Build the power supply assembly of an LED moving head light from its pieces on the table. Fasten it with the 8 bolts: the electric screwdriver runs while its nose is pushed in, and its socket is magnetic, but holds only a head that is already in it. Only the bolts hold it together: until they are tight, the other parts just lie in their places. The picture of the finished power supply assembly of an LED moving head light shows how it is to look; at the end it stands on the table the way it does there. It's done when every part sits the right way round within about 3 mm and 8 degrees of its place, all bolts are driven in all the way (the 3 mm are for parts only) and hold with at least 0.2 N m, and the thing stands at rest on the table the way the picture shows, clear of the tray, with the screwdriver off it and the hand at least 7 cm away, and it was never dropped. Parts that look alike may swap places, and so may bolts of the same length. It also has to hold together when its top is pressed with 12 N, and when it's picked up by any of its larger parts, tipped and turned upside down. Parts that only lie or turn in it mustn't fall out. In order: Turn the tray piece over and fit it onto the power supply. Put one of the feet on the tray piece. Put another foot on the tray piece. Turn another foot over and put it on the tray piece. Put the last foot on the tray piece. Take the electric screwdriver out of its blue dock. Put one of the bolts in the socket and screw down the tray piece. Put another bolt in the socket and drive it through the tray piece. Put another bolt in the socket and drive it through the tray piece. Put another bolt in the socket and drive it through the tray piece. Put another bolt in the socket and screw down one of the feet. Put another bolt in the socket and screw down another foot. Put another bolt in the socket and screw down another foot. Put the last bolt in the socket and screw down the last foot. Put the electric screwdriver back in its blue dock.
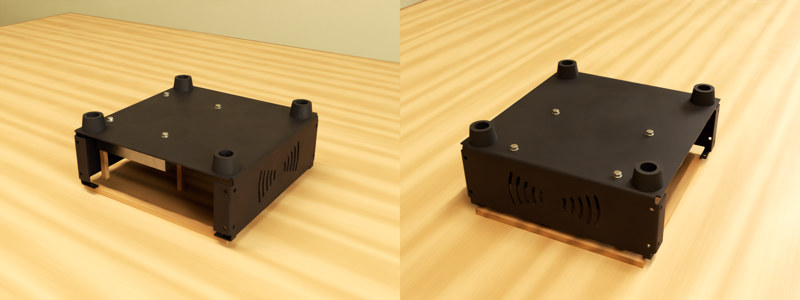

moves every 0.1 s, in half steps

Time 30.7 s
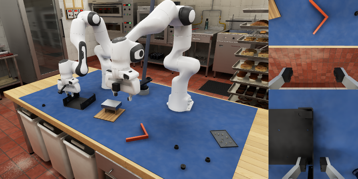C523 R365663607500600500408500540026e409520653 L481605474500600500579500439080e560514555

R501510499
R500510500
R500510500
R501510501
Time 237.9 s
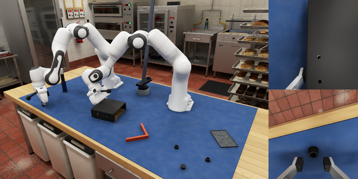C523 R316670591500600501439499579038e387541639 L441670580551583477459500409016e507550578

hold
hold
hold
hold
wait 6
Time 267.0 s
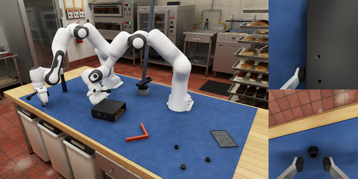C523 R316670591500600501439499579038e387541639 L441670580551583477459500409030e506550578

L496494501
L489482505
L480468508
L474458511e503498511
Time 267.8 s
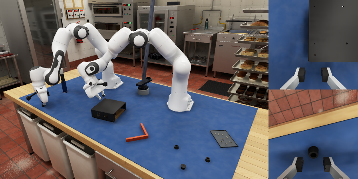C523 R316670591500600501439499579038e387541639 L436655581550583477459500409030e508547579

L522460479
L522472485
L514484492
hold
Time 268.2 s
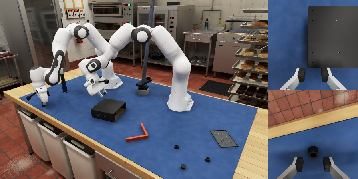C523 R316670591500600501439499579038e387541639 L439650578550583477459500409030e513541578

hold
hold
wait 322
L499500501
L490506510
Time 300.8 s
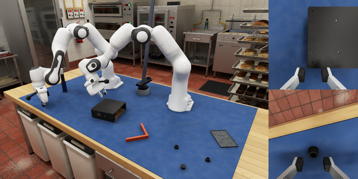C523 R316670591500600501439499579038e387541639 L439650578551583477459500409030e513541578

L480514519500500500504
L477528522
R500500500 L480538519
L497544508
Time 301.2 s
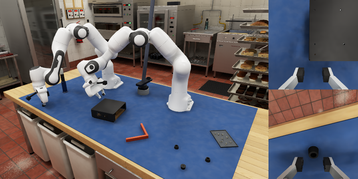C523 R316670591500600501439499579038e387541639 L435655582551583477459500409034e508547579

L513542499500500500497
L519538491
R500500500 L519534491500500500495
L519530491
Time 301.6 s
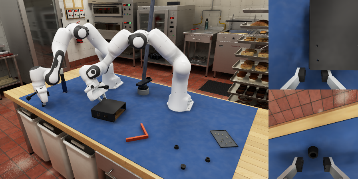C523 R316670591500600501439499579038e387541639 L438663581551583477459500409029e507549579

L516526490
L510516493
hold
hold
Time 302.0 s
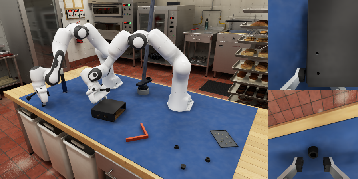C523 R316670591500600501439499579038e387541639 L440667580551583477459500409029e507550578

hold
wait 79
L503506500
L503510500
L504512499
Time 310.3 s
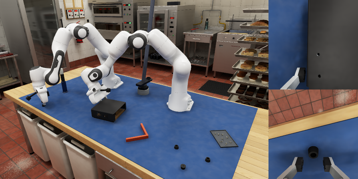C523 R316670591500600501439499579038e387541639 L441668580551583477459500409029e507550578

L504508499
L504508499
L501506499
hold
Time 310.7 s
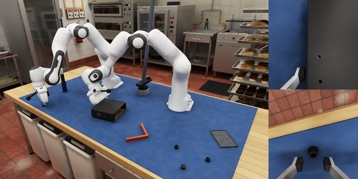C523 R316670591500600501439499579038e387541639 L441670580551583477459500409029e506550578

L501502499
L501502499501498501494
hold
L501502499500500500500
hold
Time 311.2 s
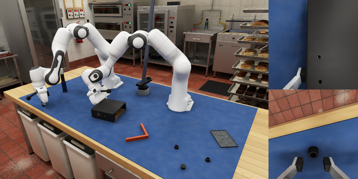C523 R316670591500600501439499579038e387541639 L441670580550583477459500409023e507550578

hold
L501502499501498499476
hold
hold
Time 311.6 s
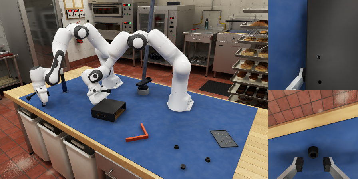C523 R316670591500600501439499579038e387541639 L441670580551583477459500409016e506550578

L503502500501500501500
hold
hold
L500502500500500500500
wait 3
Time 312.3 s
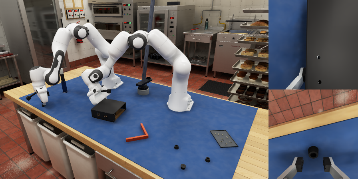C523 R316670591500600501439499579038e387541639 L441670580551583477459500409016e507550578

hold
hold
hold
hold
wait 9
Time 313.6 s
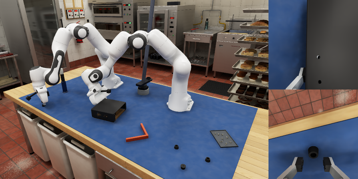C523 R316670591500600501439499579038e387541639 L441670580551583477459500409016e506550578

hold
hold
hold
hold
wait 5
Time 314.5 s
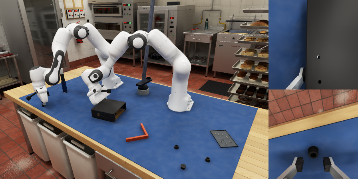C523 R316670591500600501439499579038e387541639 L441670580551583477459500409016e506550578

hold
hold
hold
hold
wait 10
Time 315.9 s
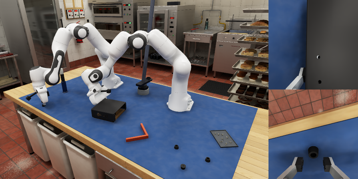C523 R316670591500600501439499579038e387541639 L441670580551583477459500409016e506550578

hold
hold
hold
hold
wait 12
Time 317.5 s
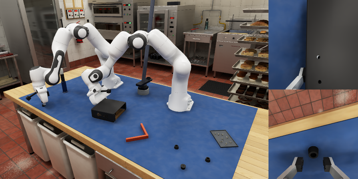C523 R316670591500600501439499579038e387541639 L441670580551583477459500409016e506550578

hold
hold
hold
hold
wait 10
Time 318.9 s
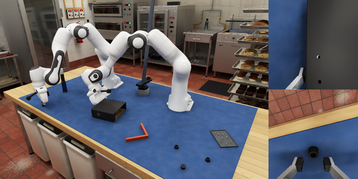C523 R316670591500600501439499579038e387541639 L441670580551583477459500409016e506550578

hold
hold
hold
hold
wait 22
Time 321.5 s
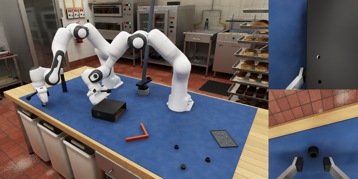C523 R316670591500600501439499579038e387541639 L441670580551583477459500409016e506550578

hold
hold
hold
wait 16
L500502500501502501500
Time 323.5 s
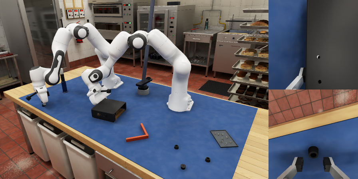C523 R316670591500600501439499579038e387541639 L441670580551583477459500409016e506550578

hold
hold
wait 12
L499502499500502500500
hold
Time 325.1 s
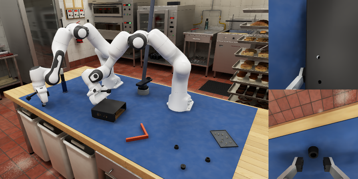C523 R316670591500600501439499579038e387541639 L441670580550583477458500409016e507550578

L499502499500504500500
hold
L499502499500502500500
hold
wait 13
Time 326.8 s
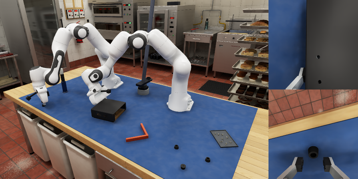C523 R316670591500600501439499579038e387541639 L441670580550583476457500409016e507550578

hold
hold
hold
hold
hold
L501502499
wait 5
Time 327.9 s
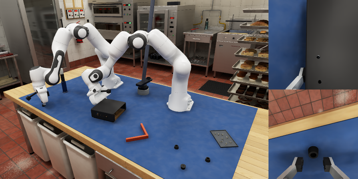C523 R316670591500600501439499579038e387541639 L441670580550583476457500410016e507550578

hold
hold
hold
hold
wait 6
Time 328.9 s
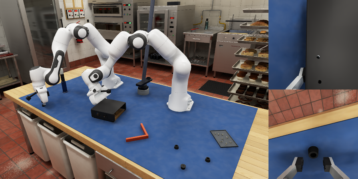C523 R316670591500600501439499579038e387541639 L441670580550583476457500410016e507550578

hold
hold
hold
hold
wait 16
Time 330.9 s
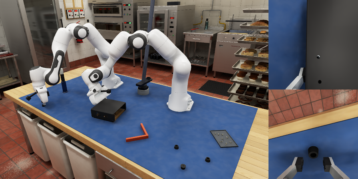C523 R316670591500600501439499579038e387541639 L441670580550583476457500410016e507550578

hold
hold
hold
hold
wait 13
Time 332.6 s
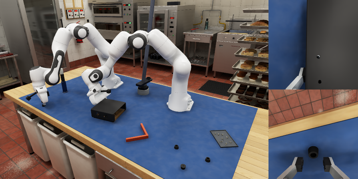C523 R316670591500600501439499579038e387541639 L441670580550583476457500410016e507550578

hold
hold
hold
hold
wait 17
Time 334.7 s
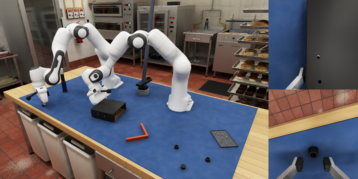C523 R316670591500600501439499579038e387541639 L441670580550583476457500410016e507550578

hold
hold
hold
hold
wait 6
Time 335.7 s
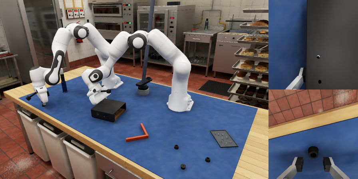C523 R316670591500600501439499579038e387541639 L441670580550583476457500410016e507550578

hold
hold
hold
hold
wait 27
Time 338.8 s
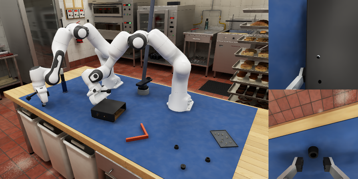C523 R316670591500600501439499579038e387541639 L441670580550583476457500410016e507550578

hold
hold
hold
hold
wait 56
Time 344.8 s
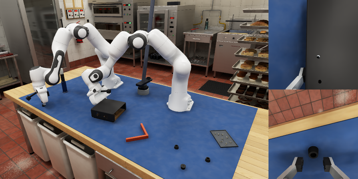C523 R316670591500600501439499579038e387541639 L441670580550583476457500410016e507550578

hold
hold
hold
hold
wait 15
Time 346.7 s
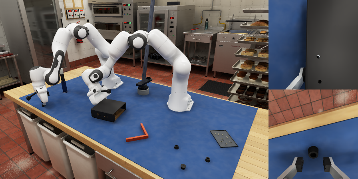C523 R316670591500600501439499579038e387541639 L441670580550583476457500410016e507550578

hold
hold
hold
hold
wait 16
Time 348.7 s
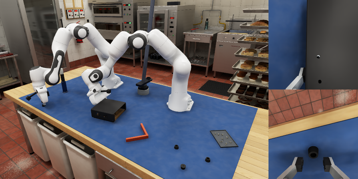C523 R316670591500600501439499579038e387541639 L441670580550583476457500410016e507550578

hold
hold
hold
hold
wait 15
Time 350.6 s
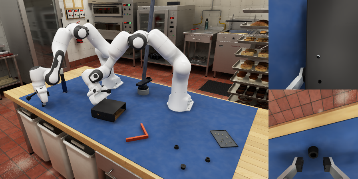C523 R316670591500600501439499579038e387541639 L441670580550583476457500410016e507550578

hold
hold
hold
hold
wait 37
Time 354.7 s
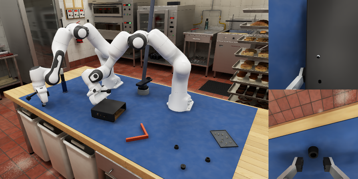C523 R316670591500600501439499579038e387541639 L441670580550583476457500410016e507550578

hold
hold
hold
hold
hold
hold
hold
hold
hold
hold
hold
hold
L499502501
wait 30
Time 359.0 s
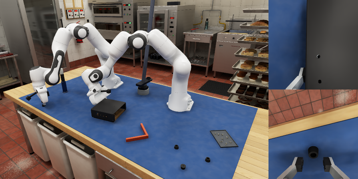C523 R316670591500600501439499579038e387541639 L441670580550583476457500410016e507550578

hold
hold
hold
hold
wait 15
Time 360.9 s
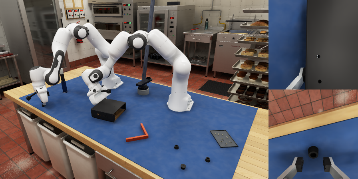C523 R316670591500600501439499579038e387541639 L441670580550583476457500410016e507550579

hold
hold
hold
hold
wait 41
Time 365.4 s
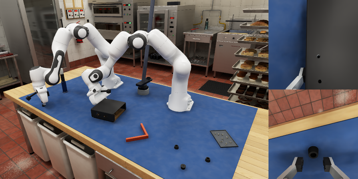C523 R316670591500600501439499579038e387541639 L441670580550583476457500410016e507550578

hold
hold
hold
hold
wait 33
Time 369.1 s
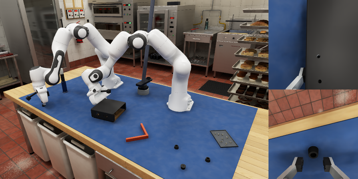C523 R316670591500600501439499579038e387541639 L441670580550583476457500410016e506550578

hold
hold
hold
hold
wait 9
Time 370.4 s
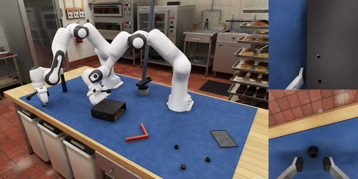C523 R316670591500600501439499579038e387541639 L441670580550583476457500410016e506550578

hold
hold
hold
hold
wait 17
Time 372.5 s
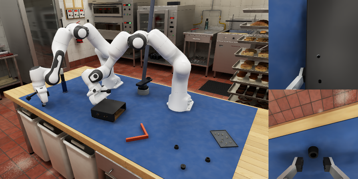C523 R316670591500600501439499579038e387541639 L441670580550583476457500410016e506550578

hold
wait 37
L499500499500500500515
L499500499500500500513
hold
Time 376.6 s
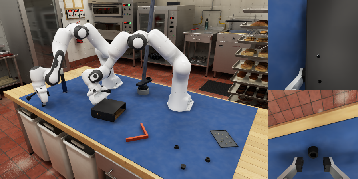C523 R316670591500600501439499579038e387541639 L441670580550583476457500410025e506550578

L501500499
hold
L497492503
L490480507
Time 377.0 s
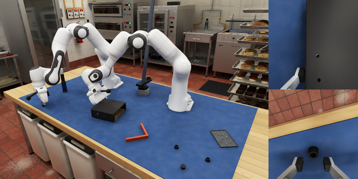C523 R316670591500600501439499579038e387541639 L440669580550583476457500410029e506550578

L480468511
L474462514
L477458511
L483454508
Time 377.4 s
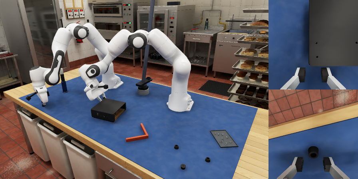C523 R316670591500600501439499579038e387541639 L436661582550583476457500410029e507549579

L499452496
L515452483
L520460478
L517472483
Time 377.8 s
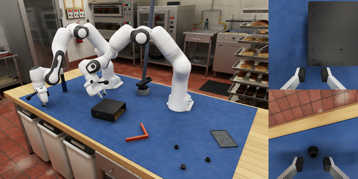C523 R316670591500600501439499579038e387541639 L438652579550583476457500410029e511543578

L510484490
hold
hold
hold
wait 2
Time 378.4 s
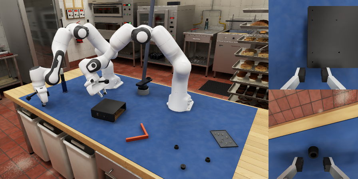C523 R316670591500600501439499579038e387541639 L439650578550583476457500410029e513541577

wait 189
L501494499
L501480499
L506466492499498501505
L520460475496492507500
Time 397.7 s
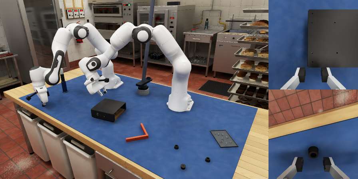C523 R316670591500600501439499579038e387541639 L440647578550583476458500409029e514539577

L538460456494484511504
L552460442493478513500
L562462435491476514500
L565464429490474515500
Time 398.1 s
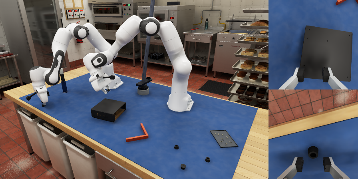C523 R316670591500600501439499579038e387541639 L450638567545586478471491405033e527527573

L565468427491472517504
L567474425493472515500
L568480424493472515500
L567486422493472515500
